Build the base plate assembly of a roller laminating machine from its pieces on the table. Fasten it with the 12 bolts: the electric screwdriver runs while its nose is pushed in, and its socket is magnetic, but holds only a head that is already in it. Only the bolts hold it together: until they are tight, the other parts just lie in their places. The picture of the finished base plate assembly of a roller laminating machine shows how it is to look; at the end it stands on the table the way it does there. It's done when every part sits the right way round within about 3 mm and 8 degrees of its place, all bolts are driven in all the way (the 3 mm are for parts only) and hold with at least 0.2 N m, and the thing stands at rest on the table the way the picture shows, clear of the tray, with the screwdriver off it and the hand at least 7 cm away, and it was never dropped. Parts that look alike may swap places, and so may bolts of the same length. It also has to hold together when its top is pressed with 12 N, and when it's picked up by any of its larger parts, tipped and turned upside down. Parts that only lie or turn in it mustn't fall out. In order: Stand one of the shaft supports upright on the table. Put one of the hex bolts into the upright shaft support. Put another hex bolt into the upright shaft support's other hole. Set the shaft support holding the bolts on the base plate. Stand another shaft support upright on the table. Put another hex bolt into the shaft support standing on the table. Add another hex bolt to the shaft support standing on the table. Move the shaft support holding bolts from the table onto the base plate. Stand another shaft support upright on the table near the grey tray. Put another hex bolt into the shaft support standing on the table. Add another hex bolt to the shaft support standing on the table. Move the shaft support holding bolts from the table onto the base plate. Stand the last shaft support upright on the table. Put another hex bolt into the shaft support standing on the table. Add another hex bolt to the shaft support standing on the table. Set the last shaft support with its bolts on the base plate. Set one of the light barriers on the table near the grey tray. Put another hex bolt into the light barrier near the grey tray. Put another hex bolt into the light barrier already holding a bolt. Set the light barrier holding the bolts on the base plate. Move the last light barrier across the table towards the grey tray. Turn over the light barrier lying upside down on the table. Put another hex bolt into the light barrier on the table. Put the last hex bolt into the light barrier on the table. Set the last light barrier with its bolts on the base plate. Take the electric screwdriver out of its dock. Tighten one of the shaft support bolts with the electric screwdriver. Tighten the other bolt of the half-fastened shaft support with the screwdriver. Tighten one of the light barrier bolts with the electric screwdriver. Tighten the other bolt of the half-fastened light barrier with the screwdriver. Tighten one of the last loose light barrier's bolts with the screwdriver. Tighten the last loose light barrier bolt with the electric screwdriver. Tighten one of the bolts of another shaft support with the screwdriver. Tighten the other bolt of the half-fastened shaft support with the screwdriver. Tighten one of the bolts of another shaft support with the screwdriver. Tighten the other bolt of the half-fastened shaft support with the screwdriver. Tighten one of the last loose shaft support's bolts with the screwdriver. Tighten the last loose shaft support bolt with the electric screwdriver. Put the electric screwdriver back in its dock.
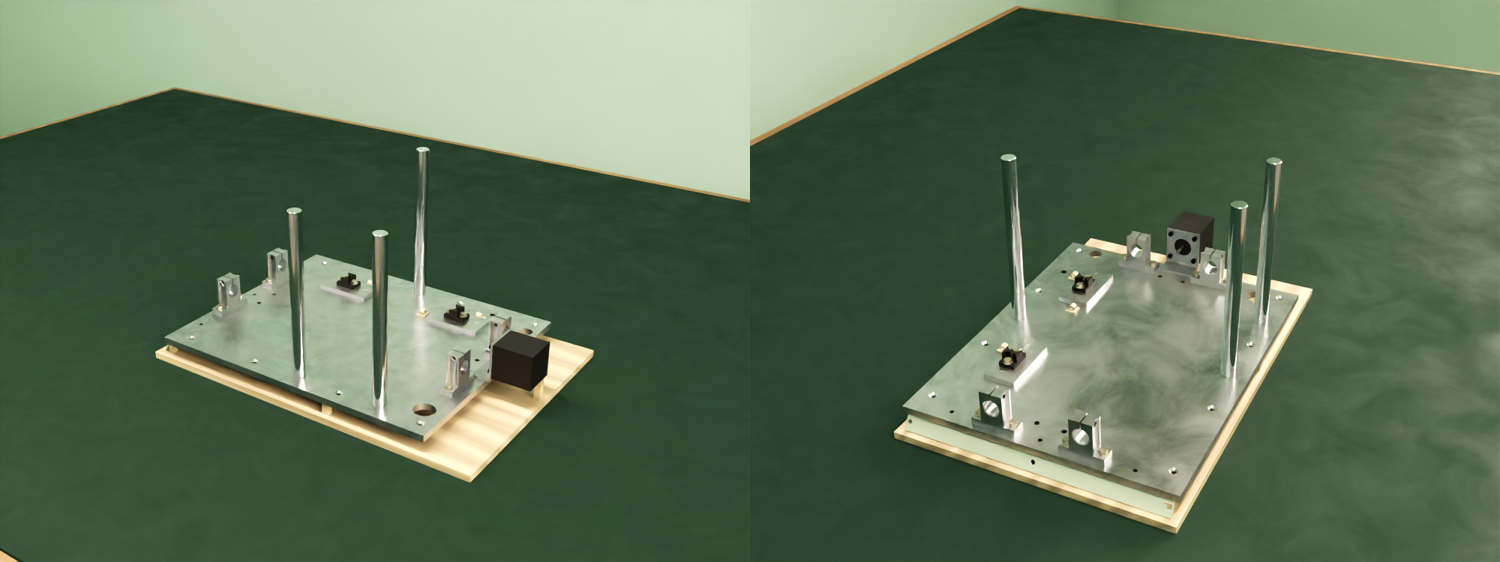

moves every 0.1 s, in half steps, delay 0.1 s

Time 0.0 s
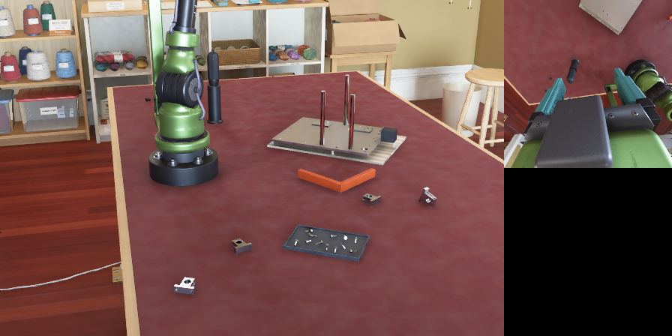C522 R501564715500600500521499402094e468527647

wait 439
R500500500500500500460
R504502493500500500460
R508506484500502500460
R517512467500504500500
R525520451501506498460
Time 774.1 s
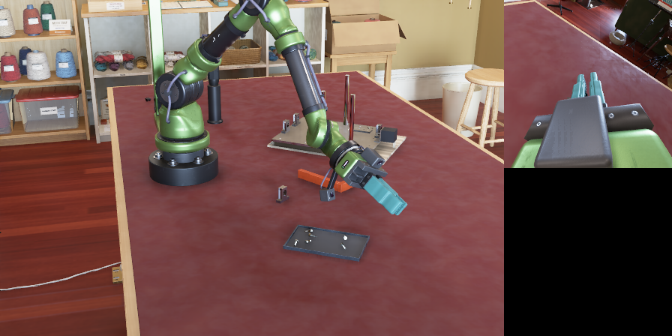C522 R564634523548543424433462436011e506547603

R428532503541550487500
R432536514543548486500
R444540524541542484500
R454540527535538485500
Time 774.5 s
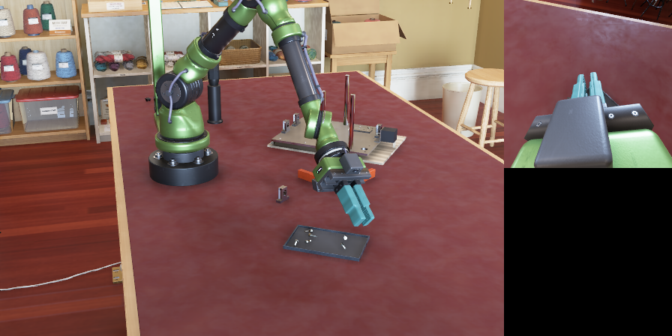C522 R548642526526565428410490458011e506545607

R468536523529528487500
R479528519520520491500
R488518511511512496500
R496512505504504498500
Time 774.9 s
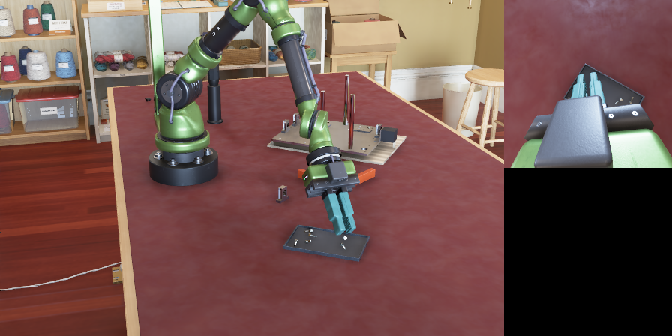C522 R544647529521572434405500470011e508545609

hold
hold
hold
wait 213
R499502502497500500500
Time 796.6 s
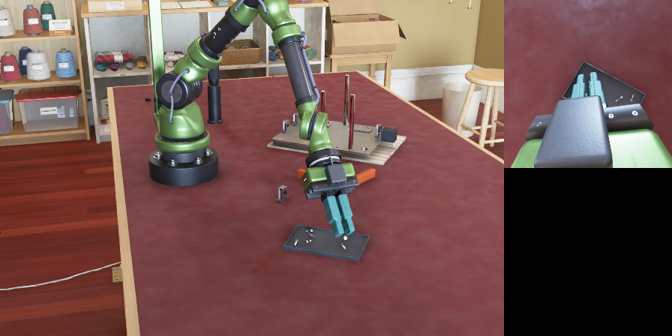C522 R544648529521572434405500469011e507545608

R500504500494500498500
R500508500490500497500
R501512498485500496500
R502514501485500496500
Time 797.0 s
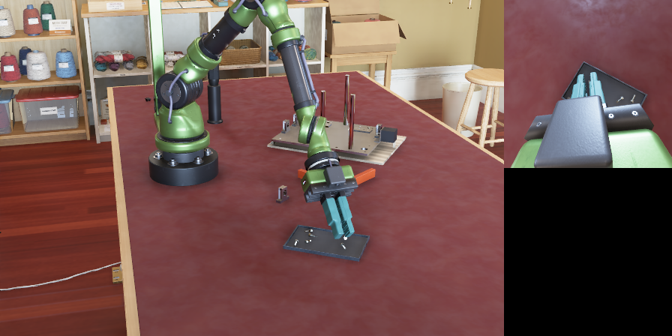C522 R544649529523566429405500469011e507546605

R502514501488500496500
R500510500
R500510500497500500500
R500508500
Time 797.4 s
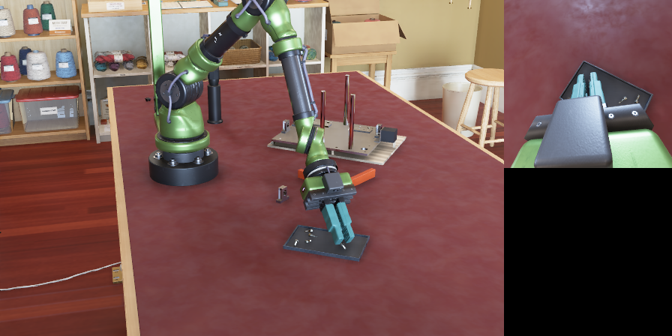C522 R544652529524562425405500469011e509549603

R502506501
R502504501
hold
hold
R500502500500500500497
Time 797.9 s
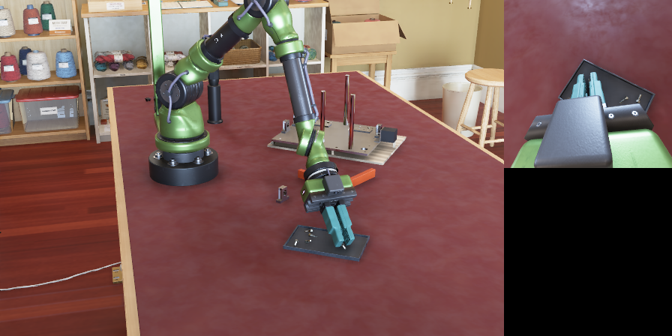C522 R545653529524562425405500469011e509549603

hold
hold
R497502500500500500497
hold
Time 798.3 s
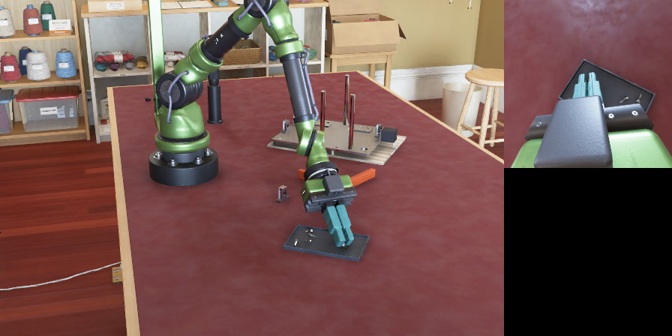C522 R545653529524561425405500469006e509549603

hold
R500502500502500501507
hold
hold
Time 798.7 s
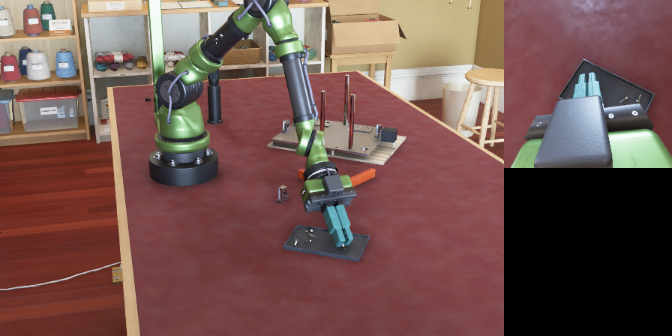C522 R545653529524562425405499469006e509549603

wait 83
R500500500
R500498500
R500494500e491494495
R499484502501500498500
R495478503505502497500
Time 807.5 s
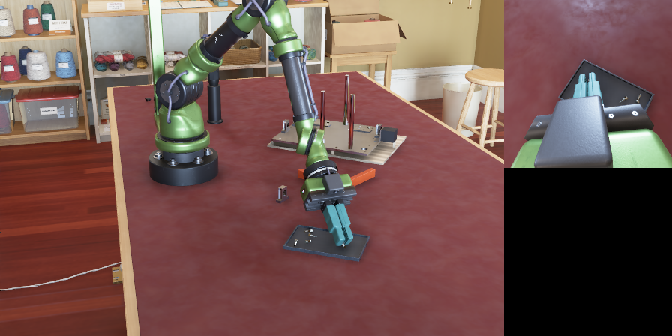C522 R544651530524562426405500469006e507548603

R492476509514506496500
R486478517523508493500
R480482528534512489500
R475486534541514487500
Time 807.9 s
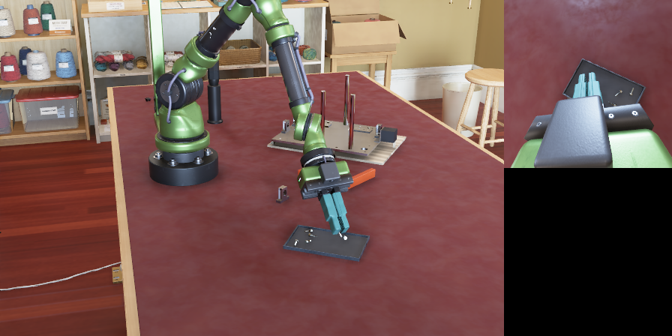C522 R541647533523572435403509476006e501542606

R478490539545514485500
R479492542547514484500e513494554
R477494551548514485500
R468498559553518486500
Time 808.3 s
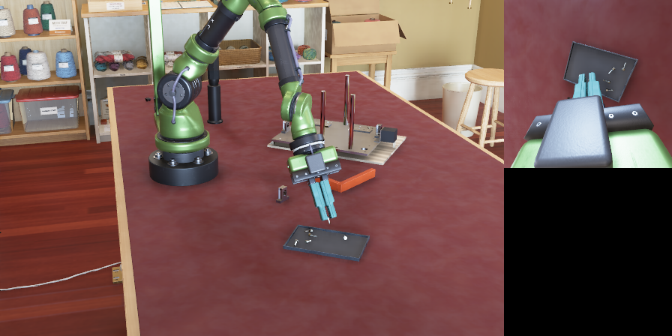C522 R535645544527589464404527495006e501539616

R463500568559520488500
R456500573560522492500
R452504577559522497500
R447506581560524500500
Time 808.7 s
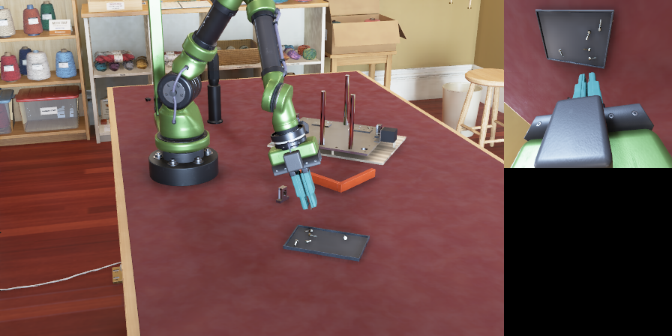C522 R526645559529596499407528523006e497536615

R446510582559528504500
R447512581558530508500
R455516571551528510500
R462520559542526509500
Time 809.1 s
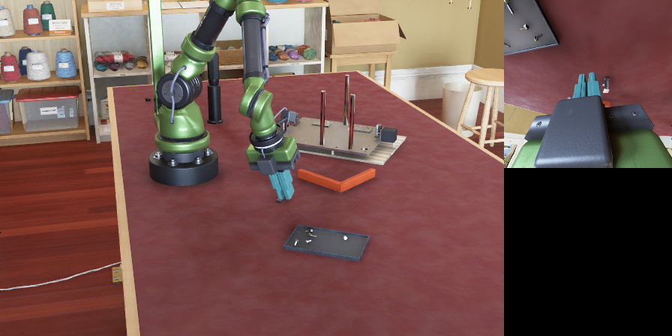C522 R516647575527591530414509550006e496537611

R473520543531522507500
R483520527520516504500
R491516514510508503500
R496510505
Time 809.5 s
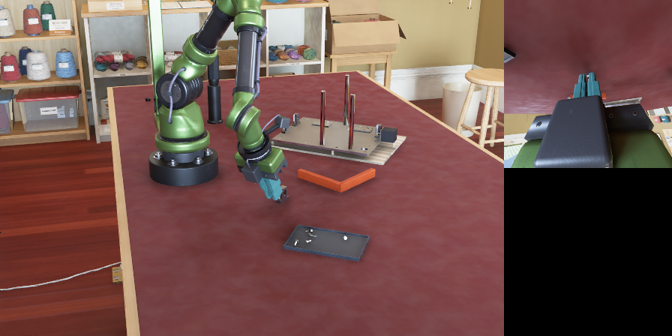C522 R512651580528588539419500559006e499540607

R500504500
R501502498500500500500
hold
R500500500
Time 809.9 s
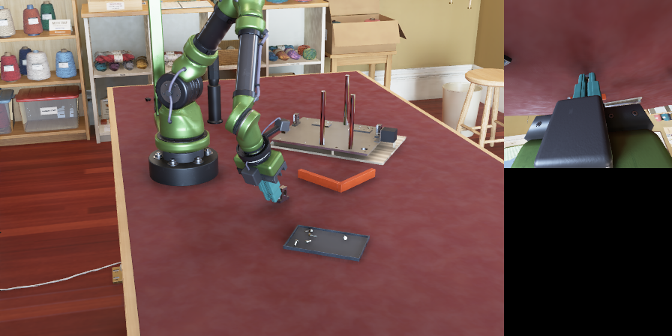C522 R512651580528588539419500559006e499540606

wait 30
R502500501
R502502504
R503504505
R506504505
R506504508
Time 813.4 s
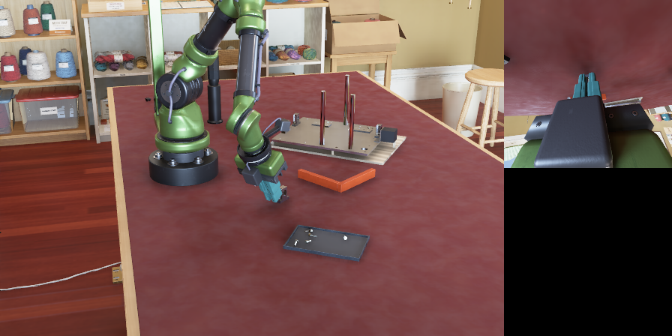C522 R513652581528588539419500559006e500540607

R506506508
hold
R502504501
R500504500
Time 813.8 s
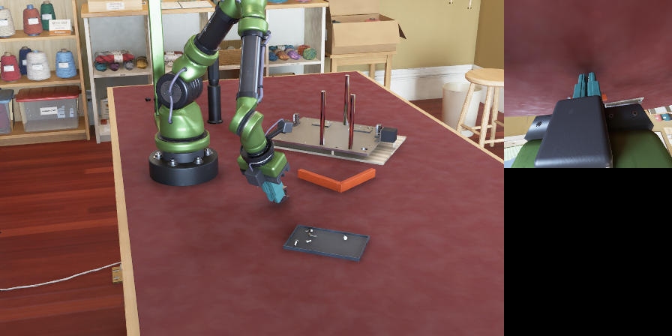C522 R514652582528588539419500559006e500540607

R498504499
hold
R501502498
R502502501
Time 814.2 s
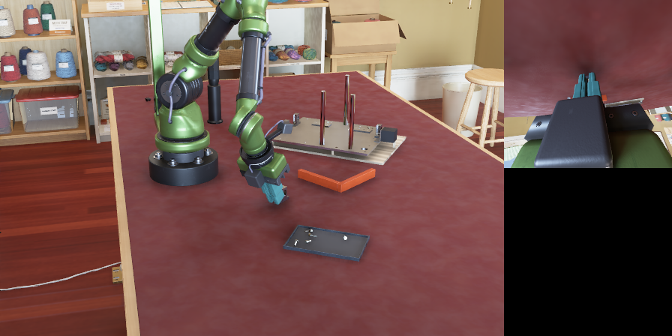C522 R514653582528588539419500559006e501541606

hold
R500500503
R499500502
hold
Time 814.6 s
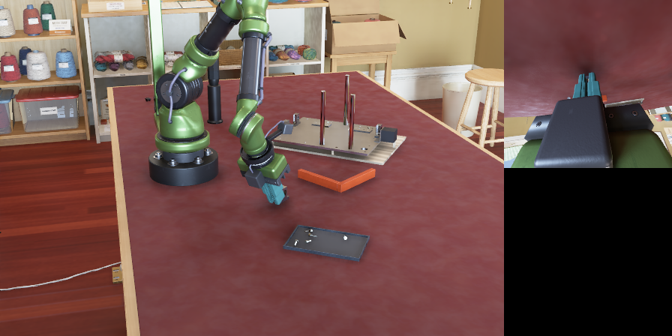C522 R514653582528588539419500559006e501541607

R498500499
hold
R501502498
hold
hold
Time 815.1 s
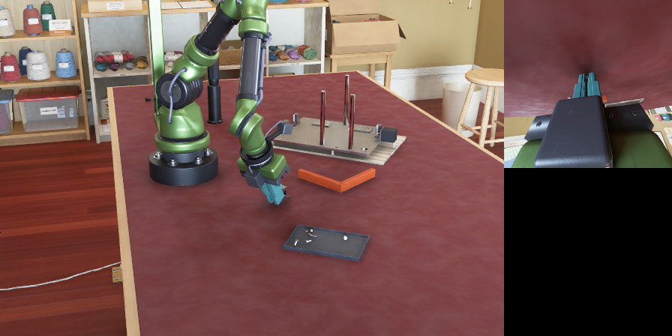C522 R514654582528588539419500559006e501541606

hold
hold
hold
hold
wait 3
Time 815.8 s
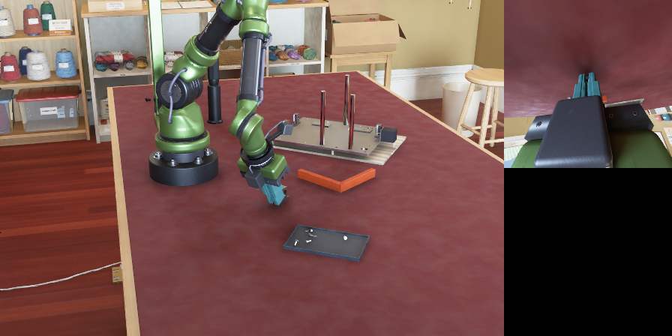C522 R514654582528588539419500559006e501541606

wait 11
R500500500500500500490
R500504500
R500506500500500500515
R500504500500500500506
hold
hold
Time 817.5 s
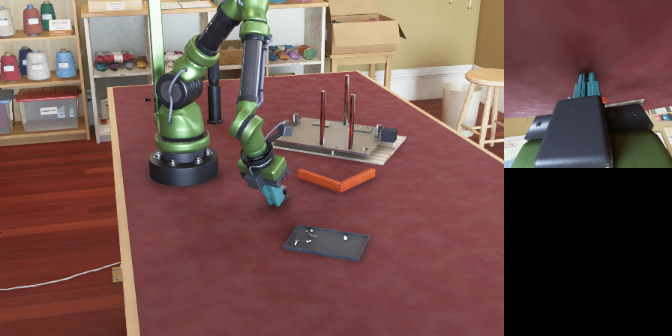C522 R514655582528588539419500559006e501542606

hold
hold
hold
hold
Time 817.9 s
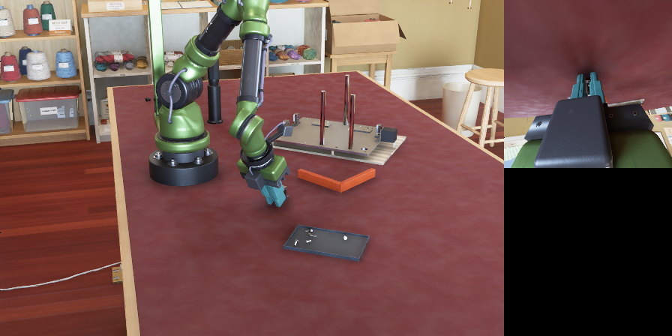C522 R514655582528588539419500559012e501542606

hold
hold
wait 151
R500498500
R500494500
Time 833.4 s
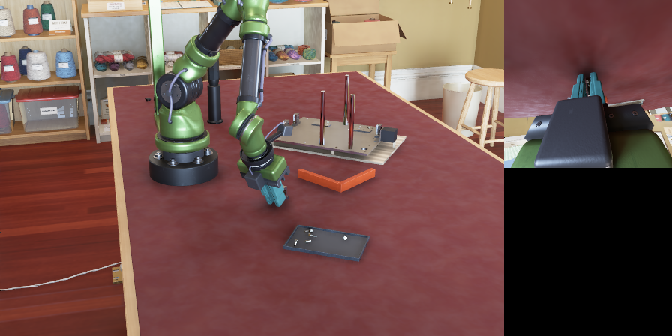C522 R514654582528588539419500559012e501542606

R498486499
R497478497500500500503
R489468491497498503500
R479464485492496506500
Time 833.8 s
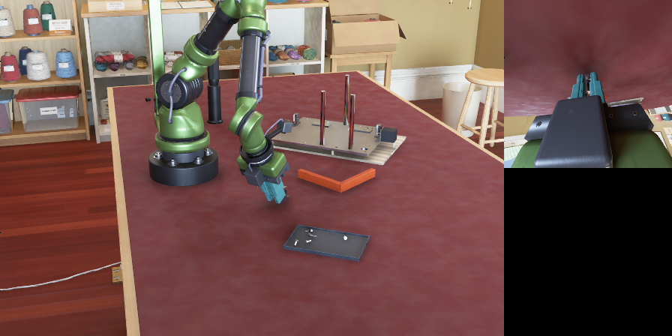C522 R513650581527588538419499558012e498539608

R464464478483488512500
R450466470475482518496
R438470459467476525500
R428476449460472530500e475480547
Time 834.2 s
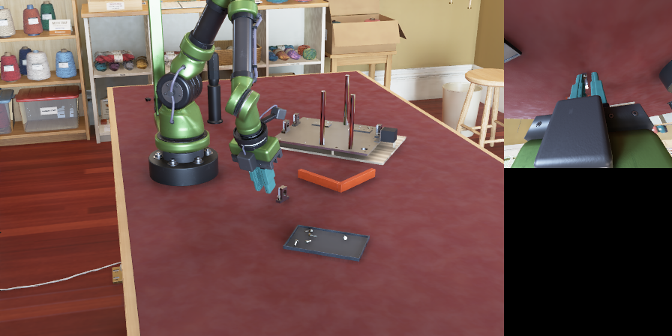C522 R505643576515595527414499550015e491533616

R427480438455470533507
R430482430454470535500
R437484423454470535500
R443482415453470532500
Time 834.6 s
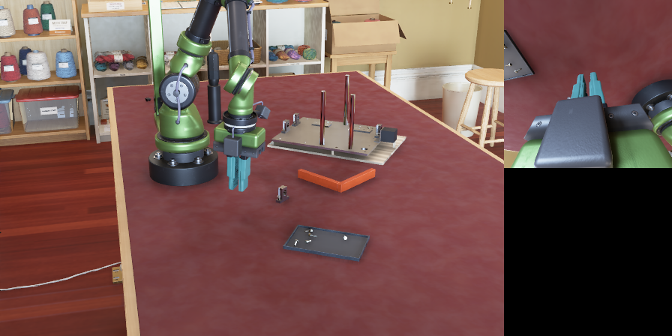C522 R490639563489599496406491532011e489531624

R451480411453468532500
R458480409454466535500
R468482409455464533500
R480482411456464531500
